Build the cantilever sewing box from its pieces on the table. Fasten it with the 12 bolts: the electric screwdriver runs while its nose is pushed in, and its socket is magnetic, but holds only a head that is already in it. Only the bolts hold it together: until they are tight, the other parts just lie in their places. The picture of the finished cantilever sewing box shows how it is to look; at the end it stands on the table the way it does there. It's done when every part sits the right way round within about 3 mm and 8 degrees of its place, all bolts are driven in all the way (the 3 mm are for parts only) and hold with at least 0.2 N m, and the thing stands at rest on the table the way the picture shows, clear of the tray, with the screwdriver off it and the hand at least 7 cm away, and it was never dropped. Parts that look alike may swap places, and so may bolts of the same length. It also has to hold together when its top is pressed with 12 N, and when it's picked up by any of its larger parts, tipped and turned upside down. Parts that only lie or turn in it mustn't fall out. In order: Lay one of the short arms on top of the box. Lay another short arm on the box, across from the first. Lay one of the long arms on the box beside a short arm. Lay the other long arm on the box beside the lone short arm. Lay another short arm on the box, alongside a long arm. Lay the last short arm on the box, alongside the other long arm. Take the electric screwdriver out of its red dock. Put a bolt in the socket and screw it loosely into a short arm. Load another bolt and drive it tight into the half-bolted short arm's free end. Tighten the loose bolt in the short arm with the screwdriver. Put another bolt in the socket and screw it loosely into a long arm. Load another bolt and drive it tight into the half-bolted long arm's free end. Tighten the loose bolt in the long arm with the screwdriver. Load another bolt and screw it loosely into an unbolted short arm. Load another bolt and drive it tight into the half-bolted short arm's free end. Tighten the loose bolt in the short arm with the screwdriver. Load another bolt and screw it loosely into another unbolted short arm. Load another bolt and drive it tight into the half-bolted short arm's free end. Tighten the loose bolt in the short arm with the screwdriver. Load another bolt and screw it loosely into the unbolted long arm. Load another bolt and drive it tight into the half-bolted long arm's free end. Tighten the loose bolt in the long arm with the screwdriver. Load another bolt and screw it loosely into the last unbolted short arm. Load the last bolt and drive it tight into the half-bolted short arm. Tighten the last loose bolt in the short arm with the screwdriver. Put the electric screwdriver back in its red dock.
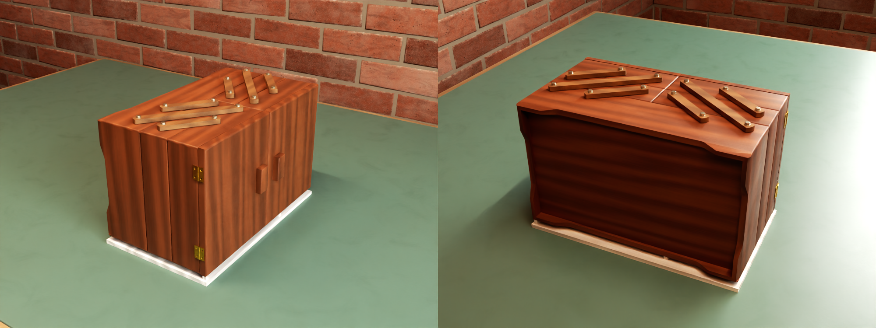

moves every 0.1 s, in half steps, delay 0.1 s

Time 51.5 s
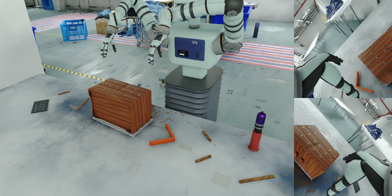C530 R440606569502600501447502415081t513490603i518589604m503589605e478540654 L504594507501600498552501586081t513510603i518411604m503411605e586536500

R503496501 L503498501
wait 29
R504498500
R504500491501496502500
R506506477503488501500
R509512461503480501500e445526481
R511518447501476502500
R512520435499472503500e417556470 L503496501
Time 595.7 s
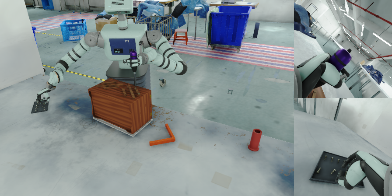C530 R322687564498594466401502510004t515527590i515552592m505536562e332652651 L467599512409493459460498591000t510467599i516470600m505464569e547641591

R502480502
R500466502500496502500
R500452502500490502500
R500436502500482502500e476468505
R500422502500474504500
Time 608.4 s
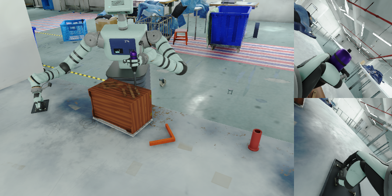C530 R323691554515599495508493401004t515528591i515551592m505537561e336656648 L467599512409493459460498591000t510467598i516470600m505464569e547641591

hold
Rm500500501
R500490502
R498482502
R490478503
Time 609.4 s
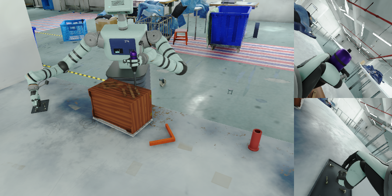C530 R319686554515599495508493401004t515528591i515551592m505536562e334653647 L467599512409493459460498591000t510467598i516470600m505464569e547641591

hold
hold
Li505522481
hold
hold
hold
hold
Li505522482
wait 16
Li505522481
hold
hold
hold
hold
hold
Li505522482
hold
hold
hold
hold
R502494502498494500500
R506492500498490500500
R510490499498482500500
R516488499496474500500
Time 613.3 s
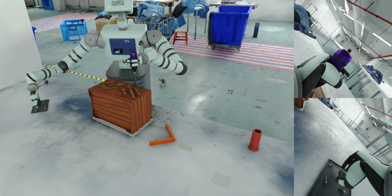C530 R320686554516599495514492401004t515528591i515551592m505536562e334653646 L467599512409493459460498591000t510467598i516470600m505464569e547641591

R518488499496472498500
R518490499496470498500
R516494499496472500500
R512502499496476500500
R508506500498484498500
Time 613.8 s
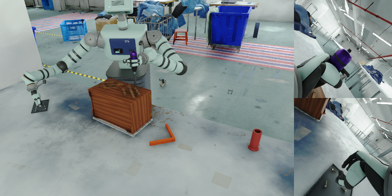C530 R324685553517598495540489409004t515528591i515551592m505536562e335651641 L467599512409493459459498591000t510467598i516470600m505464569e547641591

R506506502
R504502502500498500500
hold
Li505522481
hold
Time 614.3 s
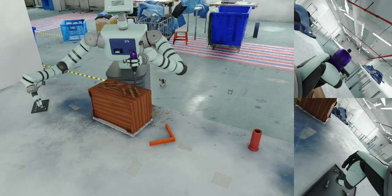C530 R324686552518598496544488411004t515528591i515551592m505536562e336651640 L467599512409493459460498591000t510467598i516470600m505464569e548641591

hold
hold
hold
hold
Li505522482
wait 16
Li505522481
hold
hold
hold
hold
hold
hold
Li505522482
hold
hold
hold
R504498504
R510506505500496500500
R514512507500494500500
R512516505500496500500
R506514504
R500510504
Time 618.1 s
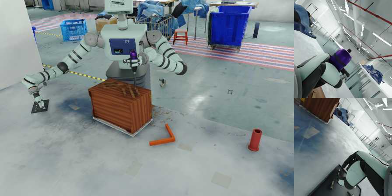C530 R327690553518598496547488413004t515528591i515551592m505536562e337653640 L467599512409493459460498591000t510467598i516470600m505464569e547641591

R500506504
hold
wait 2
Rt500501500i500498499m500500499
Rt500503499i501495498m500500497
Rt500504499
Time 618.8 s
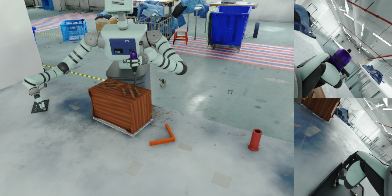C530 R326691554518598497547488413002t515529589i515550591m505536562e337653640 L467599512409493459460498591000t510467598i516470599m505464569e547641591

Ri501496498m500500497 Li505522481
Rt500503500i500497499m500500497
hold
Rt500502500i500498500m500500497
Rt500502500i500498500
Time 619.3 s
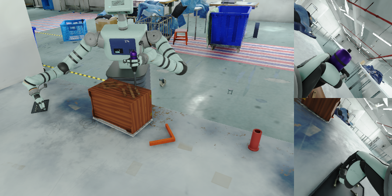C530 R326691554518598497547488413000t515533588i516545589m506537557e337653640 L467599512409493459460498591000t510467598i517471599m505464569e547641591

Rt500502500m500500497
Rt500503499i500497499
Rm500500498 Li505522482
Rm500501498
hold
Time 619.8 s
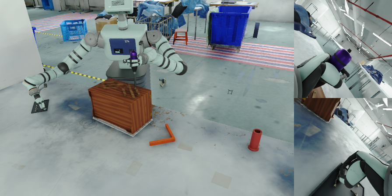C530 R326691554518598497547488413000t515534588i516545590m506537554e337653640 L467599512409493459460498591000t510467598i516470600m505464569e547641591

hold
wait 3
R500498502500502502500
R498496504502504502500t501503500
R492494508504514502500
R489494511508522504500i501496498
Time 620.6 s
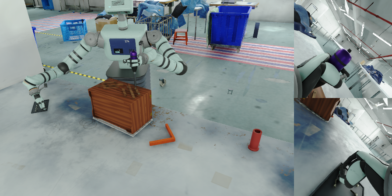C530 R326691554517598497545490411000t515534589i516545590m506538553e336654642 L467599512409493459460498591000t510467598i516470600m505464569e547641591

R487494511510526503500t500503499
R485494511510528503500i501497499
R487494511510526503500t500501499i500499499
R489496511508522504500t500499500i500501500
R492496506504514504500i499502500
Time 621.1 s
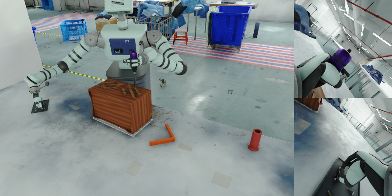C530 R322691557514599503522500402000t515534589i516545591m506538553e334653647 L467599512409493459460498591000t510467598i516470599m505464569e547641591

R498496504502506502500t500498500i499503500
Rt500496500i499504500m500499503 Li505522481
Rt500495501i500504501m500499506
R500490502500500498500m500498506
R496482500500500496500i500502501m500500505
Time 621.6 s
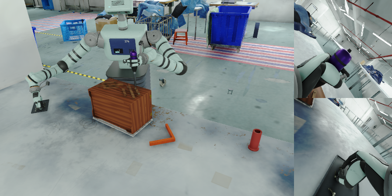C530 R321691557514599504517502402001t515530590i515550591m506536556e334652647 L467599512409493459460498591000t510467598i517471599m505464569e547641591

R488478499503500486500m500500504
R482480499505500476500m500501503
R482484499503500474500
R486488499503500480500m500500501 Li505522482
R494492500501500490500
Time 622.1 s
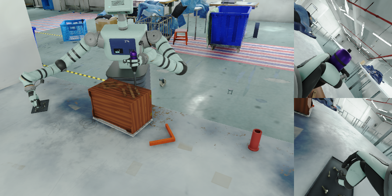C530 R318687557531595507518501402004t515528590i515551592m506537561e333647640 L467599512409493459459498591000t510467598i517471599m505464569e547641591

R500494502m500500501
R502494502500500500500
hold
hold
hold
hold
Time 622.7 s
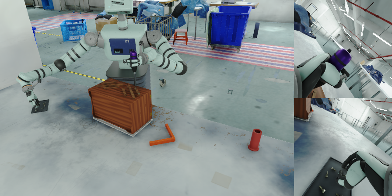C530 R317686556533594507518501402004t515528590i515551592m506537562e333647639 L467599512409493459460498591000t510467598i516471599m505464569e547641591

hold
hold
hold
hold
hold
hold
hold
hold
Li505522481
hold
hold
hold
hold
hold
hold
hold
Li505522482
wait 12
R504498504
R514502503500498500500
R522506503500496500500
R522510505500496500500 Li505522481
R518512505
R512512503500498500500
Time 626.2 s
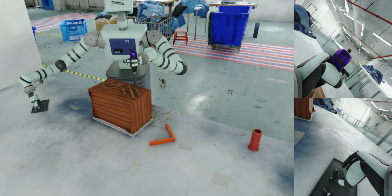C530 R321689557533594508520502402004t515528590i515551592m506537562e334649641 L467599512409493459460498591000t510467598i517471599m505464569e547641591

R504510504
R502508502
R502506502
Rt499499500
R502504502t499499501
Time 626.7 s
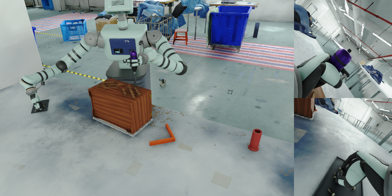C530 R322691557533594508521501402003t515528590i515551591m506537562e334650640 L467599513409493459460498591000t510467598i517471599m505464569e547641591

Ri499501501 Li505522482
Ri499500501
Rt500503499i500497499m500500499
Rt500507497i501494497m500500497
Rt501509496i502492496
Rm500500497
Rt500504499i500496499m500500497
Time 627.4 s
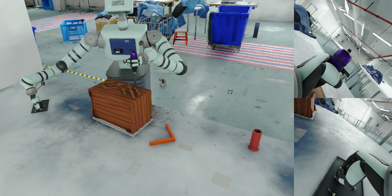C530 R322692557533594509521502402000t516533587i516546588m506537560e335650640 L467599512409493459460498591000t510467598i516470600m505464569e547641591

Rt500504499i500496499
Rt500505499m500500497
Ri501495499
Rt500506498m500500497
Ri501494498
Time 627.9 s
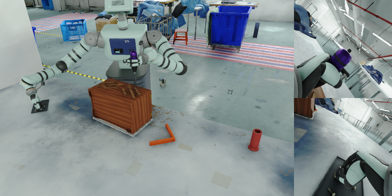C530 R322692557533594508521502402000t516534588i516545589m506537556e334650640 L467599512409493459460498591000t510467598i516471599m505464569e547641591

Rm500500498
Ri501494497m500501498
hold
hold
Rt501507497i501493497 Li505522481
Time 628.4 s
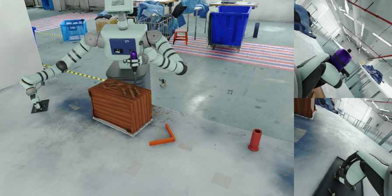C530 R322692557533594508521502402000t516534588i517545590m506538553e334650640 L467599512409493459460498591000t510467598i516471599m505464569e547641591

R502500502t501509495i501492495
R502496502t501510495i501491495
R502490502
R500486502
R500484502
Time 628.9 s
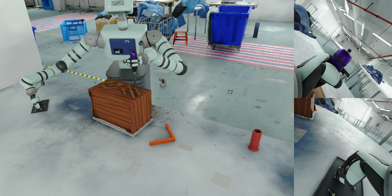C530 R322691557533594509521502402000t515534589i516545590m506538553e334650641 L467599512409493459460498591000t510467598i517471599m505464569e547641591

R502484502
hold
R500494504 Li505522482
hold
hold
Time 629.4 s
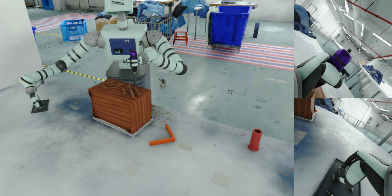C530 R322689557533594509521502402000t515534589i516545590m506538553e334649641 L467599512409493459460498591000t510467598i516471599m505464569e547641591

hold
R502496502 Lt516480490i506523481
hold
hold
hold
hold
hold
hold
hold
hold
Li505522481
hold
hold
hold
hold
hold
hold
hold
hold
hold
Li505522482
hold
hold
Rt502510494
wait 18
R504492502
R510488501502500498500
R518482501504500494500
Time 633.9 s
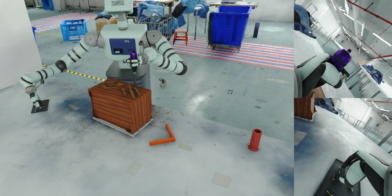C530 R323688557534594509521502402000t515534589i516545590m506538553e333649641 L467599512409493459460498591000t510467598i517471599m505464569e547641591

R528476502503498490500e506502492
R534474502505498488500
R534472500505498486500
R536472500505498486500 Li505522482
R538470502505498486500
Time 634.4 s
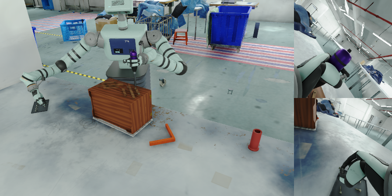C530 R332682557544589514523505403000t515534589i516545590m506538553e334649640 L467599512409493459460498591000t510467598i517471599m505464569e547641591

R538470502507498486500
R538472502507498488500
R536470500505498486500
R536470500505498486500
R538470500505498486500
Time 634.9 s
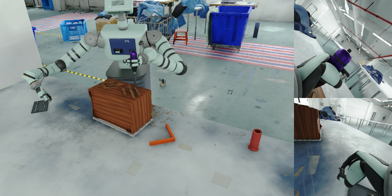C530 R342674557555581520525508403000t515534589i516545590m506538553e333647639 L467599512409493459460498591000t510467598i516471600m505464569e547641591

R538470500505498486500
R538470500507498486500
R538470502507498486500
R538470502505500486500
R538470500505500486500
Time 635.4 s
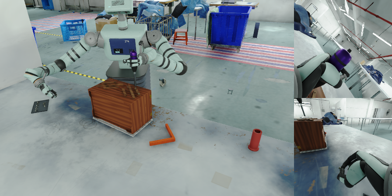C530 R353667556564572526527510404000t515534589i516545590m506538553e333646638 L467599512409493459460498591000t510467598i516471599m505464569e547641591

R538470500507498486500
R538470500507498486500
R538470500505498486500
R538472500505498486500
R538474502505498486500 L496492508500502502500
